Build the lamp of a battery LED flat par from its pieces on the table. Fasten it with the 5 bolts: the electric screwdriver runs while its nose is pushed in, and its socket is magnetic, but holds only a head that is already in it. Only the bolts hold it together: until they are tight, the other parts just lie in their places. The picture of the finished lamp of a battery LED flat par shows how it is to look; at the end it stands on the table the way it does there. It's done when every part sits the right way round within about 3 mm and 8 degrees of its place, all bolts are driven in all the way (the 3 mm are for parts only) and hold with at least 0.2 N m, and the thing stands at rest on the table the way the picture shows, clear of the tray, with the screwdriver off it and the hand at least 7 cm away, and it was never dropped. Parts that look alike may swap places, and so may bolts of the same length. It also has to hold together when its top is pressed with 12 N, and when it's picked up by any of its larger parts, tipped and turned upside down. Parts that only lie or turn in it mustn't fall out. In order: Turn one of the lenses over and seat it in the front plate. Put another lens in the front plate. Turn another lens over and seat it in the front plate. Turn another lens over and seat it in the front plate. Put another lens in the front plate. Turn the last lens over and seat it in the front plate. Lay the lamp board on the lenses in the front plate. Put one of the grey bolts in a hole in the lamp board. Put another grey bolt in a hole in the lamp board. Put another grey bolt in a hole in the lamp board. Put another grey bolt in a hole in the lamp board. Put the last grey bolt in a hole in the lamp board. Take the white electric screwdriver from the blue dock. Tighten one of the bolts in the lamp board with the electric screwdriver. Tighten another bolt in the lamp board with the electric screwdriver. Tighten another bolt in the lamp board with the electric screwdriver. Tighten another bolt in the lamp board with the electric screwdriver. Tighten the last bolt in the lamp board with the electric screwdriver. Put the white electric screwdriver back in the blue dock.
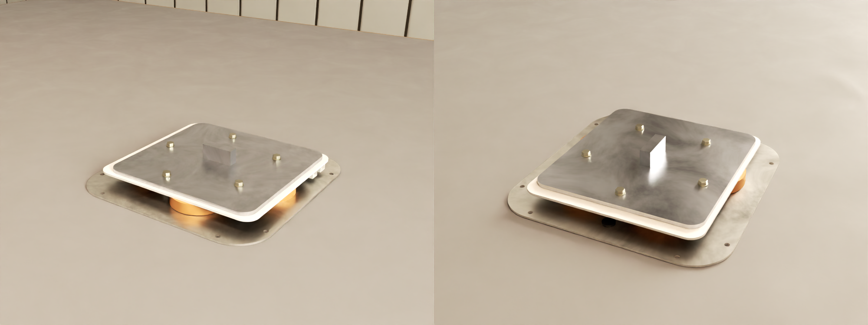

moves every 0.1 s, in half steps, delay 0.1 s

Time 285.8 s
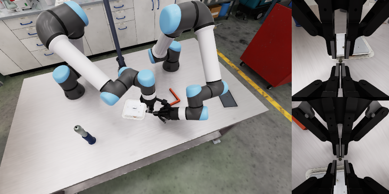C555 R501683353509600497472499404014 L507690351413542525528501596002

R501508498
R501508498
R500506500
hold
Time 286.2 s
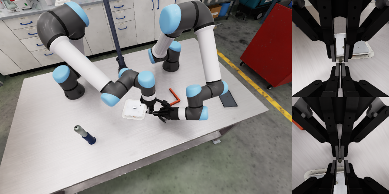C555 R501685352509600497472499404014 L507690351413542525528501596002

R502502501500500500486
hold
hold
hold
